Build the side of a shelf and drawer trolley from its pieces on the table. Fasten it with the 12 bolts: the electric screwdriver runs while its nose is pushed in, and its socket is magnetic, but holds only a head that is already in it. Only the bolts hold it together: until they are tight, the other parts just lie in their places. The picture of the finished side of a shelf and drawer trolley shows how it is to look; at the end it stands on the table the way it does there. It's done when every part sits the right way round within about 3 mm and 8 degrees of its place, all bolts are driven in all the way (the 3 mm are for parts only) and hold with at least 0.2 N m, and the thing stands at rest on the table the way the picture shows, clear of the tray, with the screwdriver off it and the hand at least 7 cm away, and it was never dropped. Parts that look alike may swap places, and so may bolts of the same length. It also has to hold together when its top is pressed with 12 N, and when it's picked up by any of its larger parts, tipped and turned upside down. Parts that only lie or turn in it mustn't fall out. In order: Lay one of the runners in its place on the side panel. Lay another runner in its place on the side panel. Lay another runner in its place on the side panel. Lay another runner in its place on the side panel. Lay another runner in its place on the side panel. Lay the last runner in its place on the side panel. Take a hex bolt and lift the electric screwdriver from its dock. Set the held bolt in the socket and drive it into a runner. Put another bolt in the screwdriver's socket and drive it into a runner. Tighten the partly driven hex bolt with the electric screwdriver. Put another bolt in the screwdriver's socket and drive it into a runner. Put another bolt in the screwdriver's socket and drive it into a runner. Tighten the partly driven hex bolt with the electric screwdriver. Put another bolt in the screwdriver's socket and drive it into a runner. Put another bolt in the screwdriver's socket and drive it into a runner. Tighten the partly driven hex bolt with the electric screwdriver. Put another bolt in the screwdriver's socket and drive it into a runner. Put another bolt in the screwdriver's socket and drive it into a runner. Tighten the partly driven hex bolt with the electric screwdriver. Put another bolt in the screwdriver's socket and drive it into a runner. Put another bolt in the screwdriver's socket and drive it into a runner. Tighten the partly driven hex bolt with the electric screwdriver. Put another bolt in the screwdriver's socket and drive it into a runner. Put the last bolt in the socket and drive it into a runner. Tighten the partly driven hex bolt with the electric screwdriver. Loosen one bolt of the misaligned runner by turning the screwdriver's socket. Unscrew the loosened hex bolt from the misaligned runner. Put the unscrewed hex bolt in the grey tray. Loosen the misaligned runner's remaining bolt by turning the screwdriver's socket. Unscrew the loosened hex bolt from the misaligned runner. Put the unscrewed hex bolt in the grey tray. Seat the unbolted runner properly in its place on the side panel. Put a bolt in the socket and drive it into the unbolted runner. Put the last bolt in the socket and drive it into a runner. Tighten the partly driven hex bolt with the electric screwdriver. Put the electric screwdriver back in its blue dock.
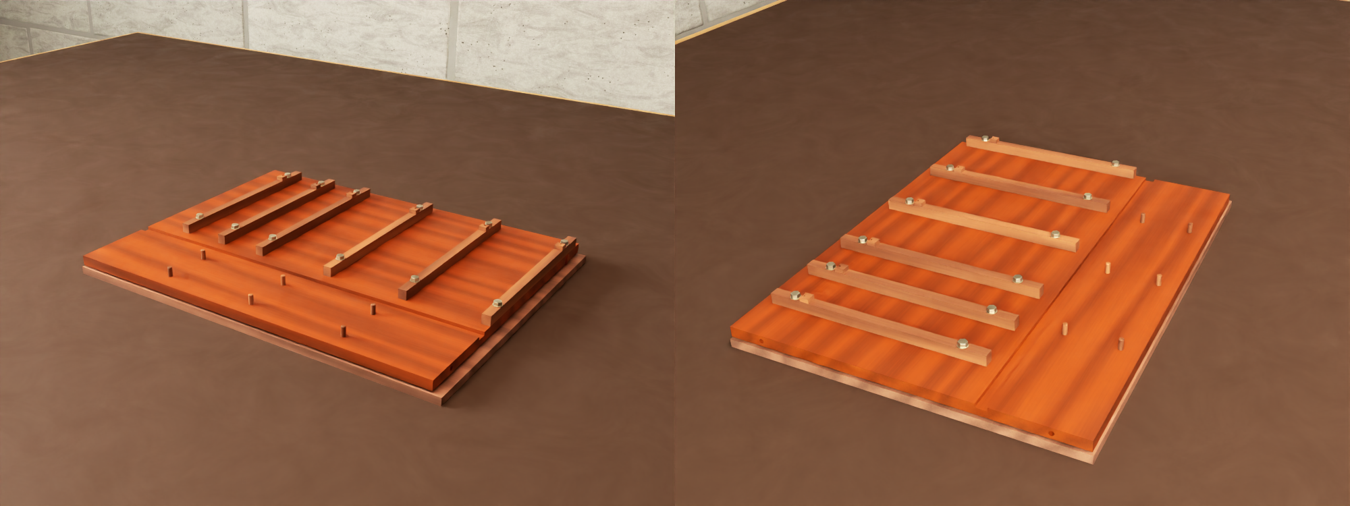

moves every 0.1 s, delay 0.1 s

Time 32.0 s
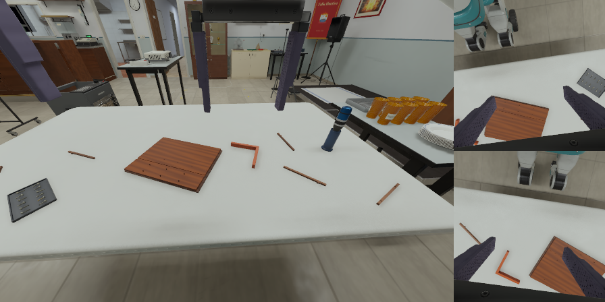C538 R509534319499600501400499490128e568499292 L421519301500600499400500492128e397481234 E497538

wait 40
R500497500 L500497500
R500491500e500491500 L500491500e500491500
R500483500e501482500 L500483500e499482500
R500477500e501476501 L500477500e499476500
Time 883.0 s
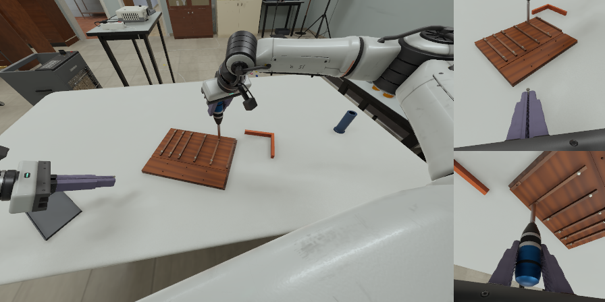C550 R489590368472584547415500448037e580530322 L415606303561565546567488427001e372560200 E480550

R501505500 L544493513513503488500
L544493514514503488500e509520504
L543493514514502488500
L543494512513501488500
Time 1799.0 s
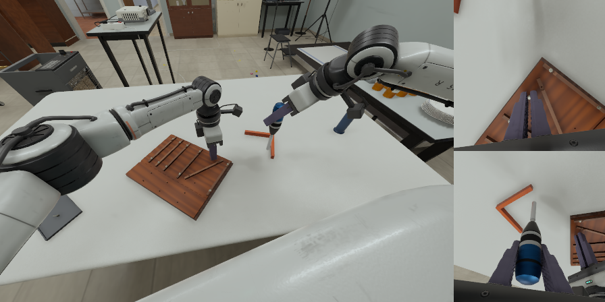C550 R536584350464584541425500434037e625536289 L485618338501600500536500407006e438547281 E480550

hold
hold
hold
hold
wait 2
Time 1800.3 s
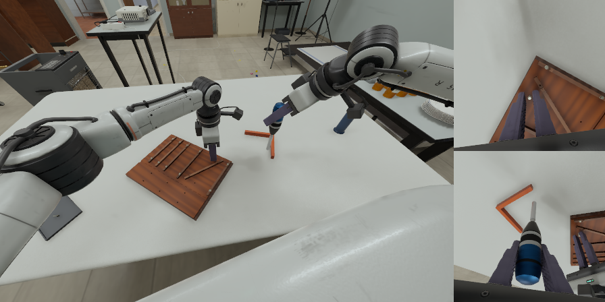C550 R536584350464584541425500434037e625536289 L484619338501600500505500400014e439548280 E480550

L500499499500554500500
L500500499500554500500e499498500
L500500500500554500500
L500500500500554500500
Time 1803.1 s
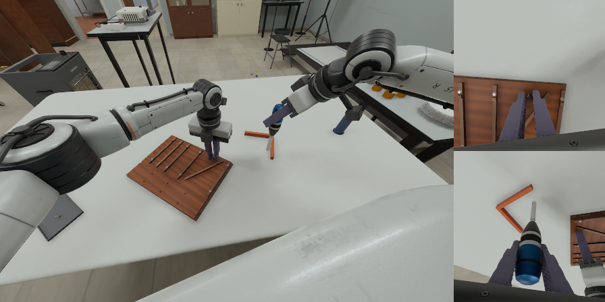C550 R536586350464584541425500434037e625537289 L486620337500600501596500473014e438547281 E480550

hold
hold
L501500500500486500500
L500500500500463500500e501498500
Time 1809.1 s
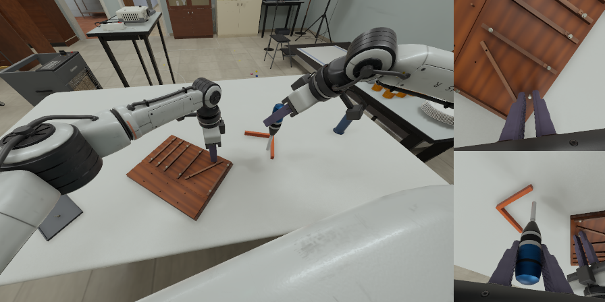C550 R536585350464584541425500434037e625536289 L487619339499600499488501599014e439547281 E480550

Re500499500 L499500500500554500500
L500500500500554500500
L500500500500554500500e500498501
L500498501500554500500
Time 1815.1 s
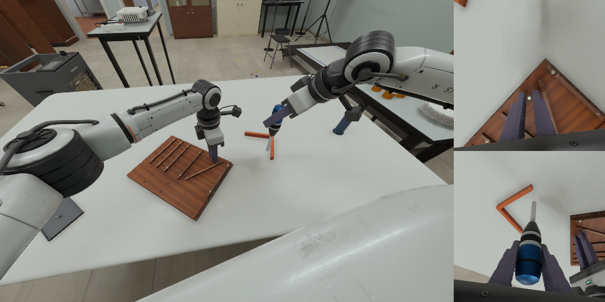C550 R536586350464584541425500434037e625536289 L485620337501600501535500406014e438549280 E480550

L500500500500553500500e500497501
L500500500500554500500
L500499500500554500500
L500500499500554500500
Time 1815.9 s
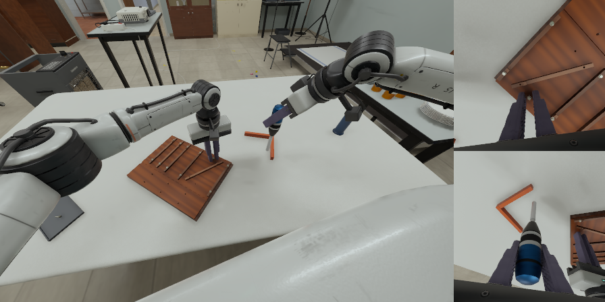C550 R536586350464584541425500434037e625536289 L484620339501600499405501468014e438548280 E480550

L501499500500554500500e502497501
L500499500500554500500
L499499501501554500500
L500500500501554500500
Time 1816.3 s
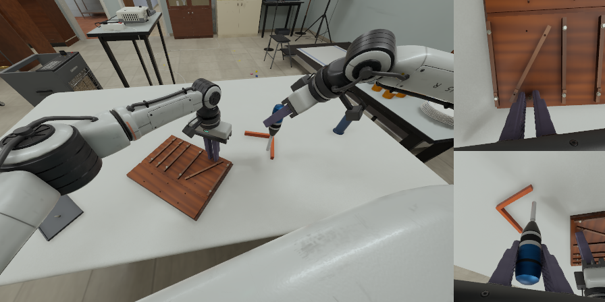C550 R536586350464584541425500434037e625536289 L485619340500600498412501548014e438547281 E480550

L500500500500554501500e501497501
Re500501500 L500500500500554501500
L500499500500554500500
L499500500500554500500
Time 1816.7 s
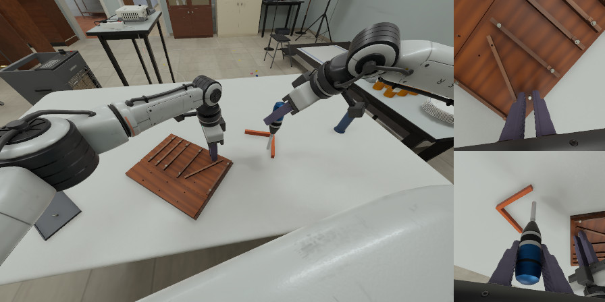C550 R536584350464584541425500434037e625536289 L487618339499600499476501597014e439544281 E480550

L499502500500554500500
L500500500500553500500
L500499500500553500500
L500499500500554500500e499498500
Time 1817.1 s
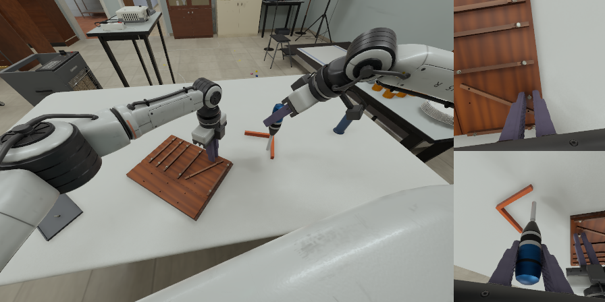C550 R536585350464584541425500434037e625536289 L487619339499600500555501583014e439546281 E480550

L500500500500554500500
L499500500500554500500
L500499500500554500500e499498500
L500500500500545500500
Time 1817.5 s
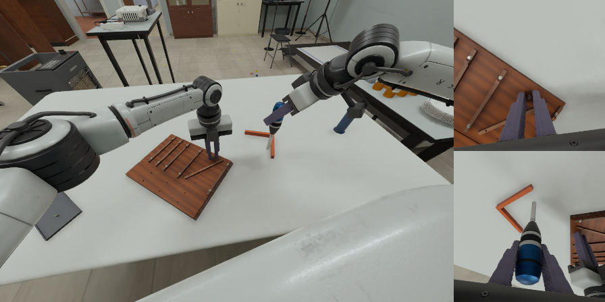C550 R536584350464584541425500434037e625536289 L486618338499600501599501515014e439545281 E480550

L500500500500524499500
hold
hold
L501500500500500500486
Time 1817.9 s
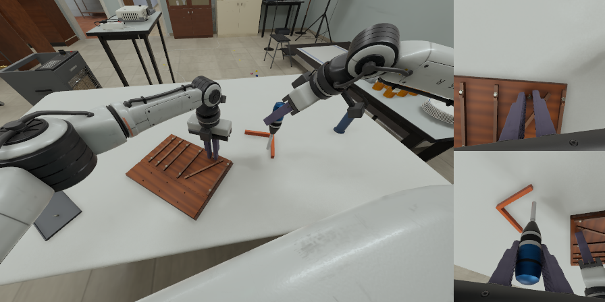C550 R536584350464584541425500434037e625536289 L486618337500600501596500473014e438545281 E480550

hold
hold
hold
hold
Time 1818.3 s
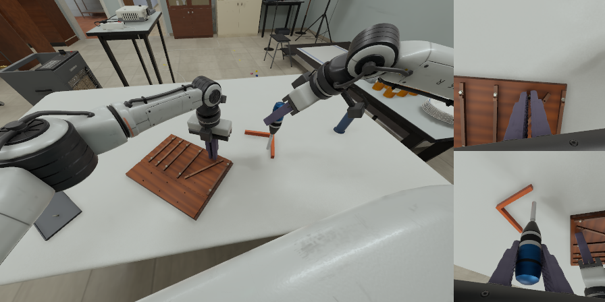C550 R536584350464584541425500434037e625536289 L486618337500600501596500473006e438545281 E480550

hold
L500500499500491500500
L500500499500470500500
L500500499500453500500e502498500
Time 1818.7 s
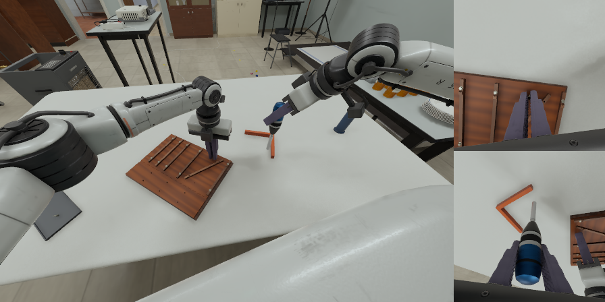C550 R536584350464584541425500434037e625536289 L486618337500600501599500485006e438545281 E480550

Re500496500 L500500499499447500500
L500500500500447500500
L500500500500446500500e500500500
L500500500500446500500
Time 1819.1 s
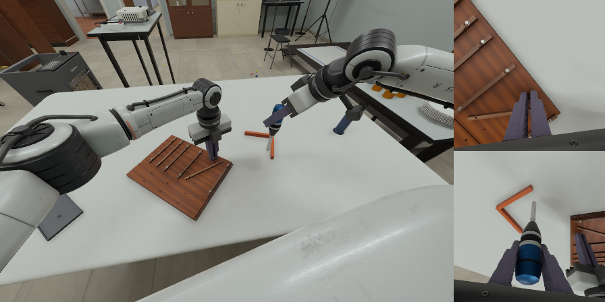C550 R536586350464584541425500434037e625536289 L487619338499600501579501561006e438547281 E480550

L500500500500446500500
L500500500500446500500
L500500500500446500500e500499500
Re500503500 L500500500500446500500
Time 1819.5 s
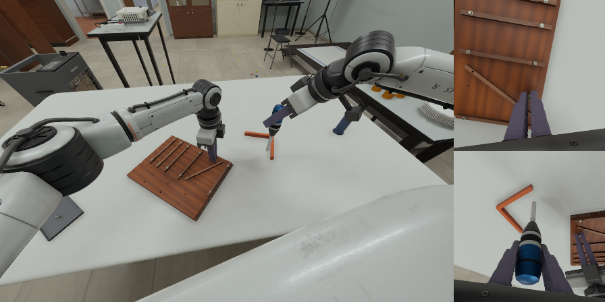C550 R536586350464584541425500434037e625536289 L487620339499600499508501600006e439548280 E480550

L500500500500446500500e500499500
Re500501500 L500500500500446500500
L500500500500447500500
L500500500500447500500e499500500
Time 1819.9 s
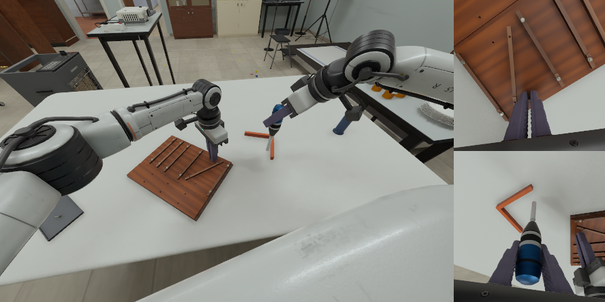C550 R536586350464584541425500434037e625536289 L486619340499600499432500573006e439547281 E480550

L500500500500446500500
L500500500500446500500
L500500501500446500500e500500500
L500500501500446500500
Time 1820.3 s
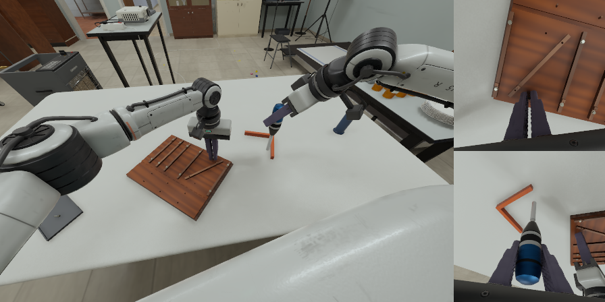C550 R536585350464584541425500434037e625536289 L485619340500600499400500500006e438547281 E480550

L500500501500446500500
L500500501501446500500e498499499
L500500501501446500500
L500500501501446500500
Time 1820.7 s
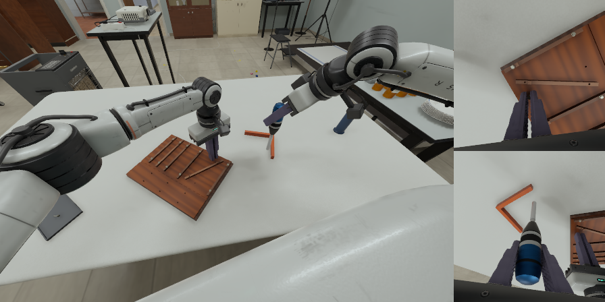C550 R536585350464584541425500434037e625536289 L484619339501600499433500426006e439547281 E480550

L500500500501446500500
L500500500501446500500e498499500
L500500500500446499500
L500500501500455500514
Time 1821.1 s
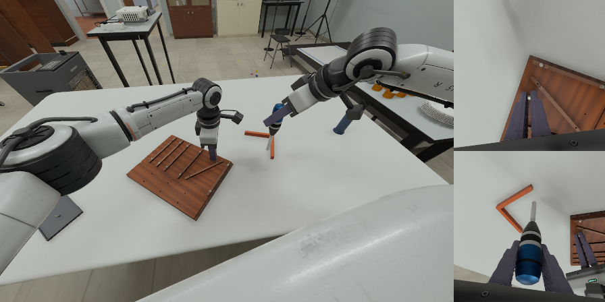C550 R536585350464584541425500434037e625536289 L484619338501600501510501400006e438547280 E480550

L500500500500476500508
hold
hold
L500500500
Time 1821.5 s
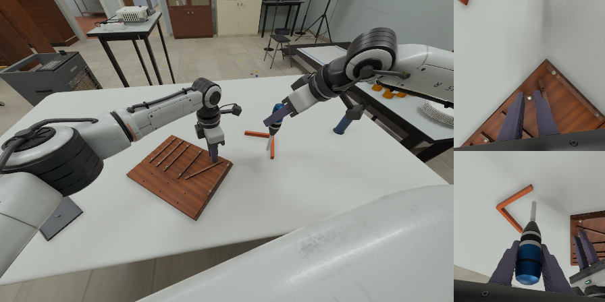C550 R536585350464584541425500434037e625536289 L485619337501600501540500409014e438548280 E480550

hold
hold
hold
L500500500
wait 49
L501499499
hold
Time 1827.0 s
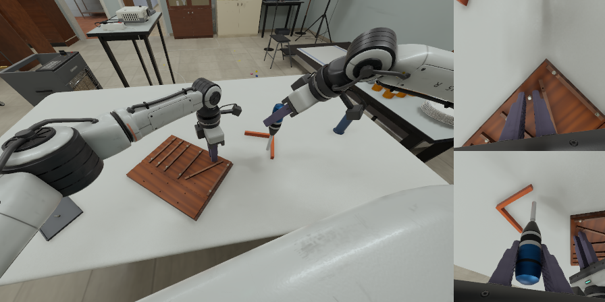C550 R536585350464584541425500434037e625536289 L485619338501600501540500408014e438548280 E480550

hold
hold
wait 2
L500500500500509500500
L500500500500530500500
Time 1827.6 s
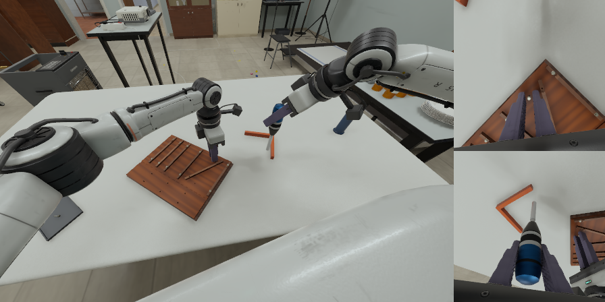C550 R536585350464584541425500434037e625536289 L485619337501600501538500408014e438548280 E480550

L500500500500547500500e499497500
L500500500500553500500
L500499500500554500500
L500500499500554500500
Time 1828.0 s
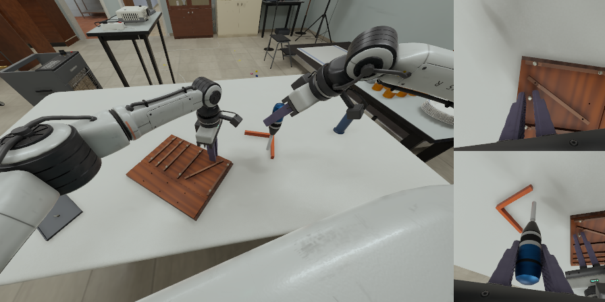C550 R536585350464584541425500434037e625536289 L484618338501600500469500405014e438547280 E480550

L500500499500554500500e500497500
L500500500500554500500
L500500500500554500500
L500501500500554500500
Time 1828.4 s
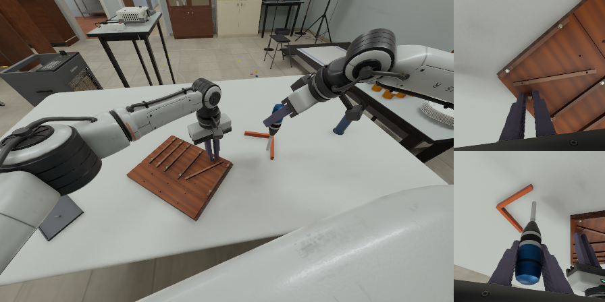C550 R536586350464584541425500434037e625536289 L484619339501600499409501459014e438547281 E480550

L500500500500554500500e501497501
L500500499500554500500
L500499500500554500500
L499499500500553500500
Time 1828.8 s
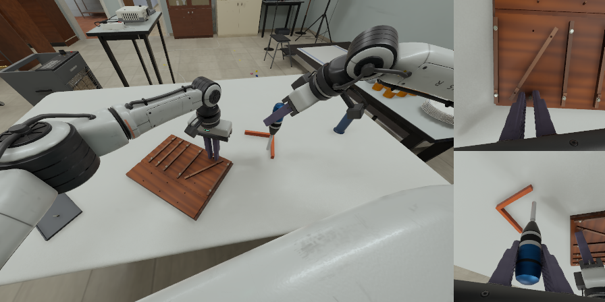C550 R536585350464584541425500434037e625536289 L485618340500600499408501539014e438546281 E480550

L500500500500553500500e501497500
L500500500500554500500
L500499500501554500500
L500500500501554500500
